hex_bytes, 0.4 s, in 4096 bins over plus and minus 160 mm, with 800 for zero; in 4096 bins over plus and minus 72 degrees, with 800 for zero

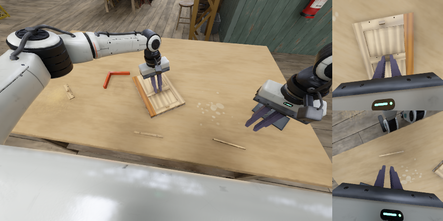R 311 385 190, 0 100 0, -79 0 61, 17. L -46 481 455, 4 100 2, -90 5 -44, 17. Base. Camera 518, 0 84 55, 100 0 0

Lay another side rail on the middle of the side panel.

800800800800800800DE17FE7FD8237C27FB802FFF800800800
